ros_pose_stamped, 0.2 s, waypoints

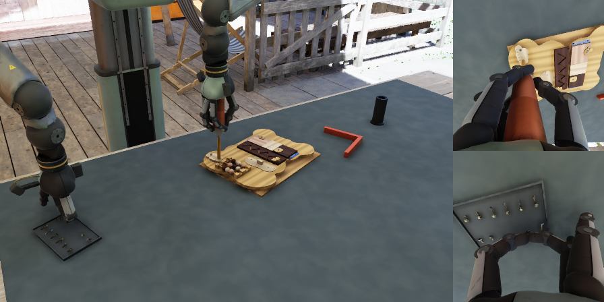R 473 -383 21, -4 -1 -100, -99 -14 4, 0, tips 0 -8 128, 23 88 141, 0 7 130, -23 78 145. L 440 72 141, 1 6 -100, 0 100 6, 27, tips 0 15 144, 23 0 146, 0 -29 147, -23 -1 146. Base. Camera 1332 -454 644, -74 45 -50, 52 85 0
right_pose: {position: {x: 0.4730, y: -0.3829, z: 0.0214}, orientation: {x: 0.755, y: -0.656, z: -0.010, w: 0.016}}
right_gripper: {position: 0.0000}
right_thumb: {thumb_x: 0.0000, thumb_y: -0.0079, thumb_z: 0.1281}
right_index: {index_x: 0.0230, index_y: 0.0880, index_z: 0.1407}
right_middle: {middle_x: 0.0000, middle_y: 0.0066, middle_z: 0.1300}
right_ring: {ring_x: -0.0230, ring_y: 0.0776, ring_z: 0.1453}
left_pose: {position: {x: 0.4398, y: 0.0725, z: 0.1415}, orientation: {x: -0.001, y: 0.999, z: 0.032, w: 0.004}}
left_gripper: {position: 0.0267}
left_thumb: {thumb_x: 0.0000, thumb_y: 0.0152, thumb_z: 0.1442}
left_index: {index_x: 0.0230, index_y: -0.0001, index_z: 0.1460}
left_middle: {middle_x: 0.0000, middle_y: -0.0291, middle_z: 0.1467}
left_ring: {ring_x: -0.0230, ring_y: -0.0010, ring_z: 0.1459}
base: {forward: 0.0000, left: 0.0000, turn_left: 0.000}

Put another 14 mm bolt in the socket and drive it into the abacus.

right_pose: {position: {x: 0.4732, y: -0.3829, z: 0.0213}, orientation: {x: 0.755, y: -0.655, z: -0.010, w: 0.016}}
right_thumb: {thumb_x: 0.0000, thumb_y: -0.0042, thumb_z: 0.1258}
right_index: {index_x: 0.0230, index_y: 0.0890, index_z: 0.1397}
right_middle: {middle_x: 0.0000, middle_y: 0.0027, middle_z: 0.1287}
right_ring: {ring_x: -0.0230, ring_y: 0.0772, ring_z: 0.1455}
left_pose: {position: {x: 0.4395, y: 0.0732, z: 0.1379}, orientation: {x: -0.002, y: 0.999, z: 0.033, w: 0.005}}
left_gripper: {position: 0.0120}
left_thumb: {thumb_x: 0.0000, thumb_y: -0.0034, thumb_z: 0.1354}
left_index: {index_x: 0.0230, index_y: 0.0002, index_z: 0.1466}
left_middle: {middle_x: 0.0000, middle_y: -0.0023, middle_z: 0.1374}
left_ring: {ring_x: -0.0230, ring_y: -0.0006, ring_z: 0.1452}
base: {forward: 0.0000, left: 0.0001, turn_left: 0.000}
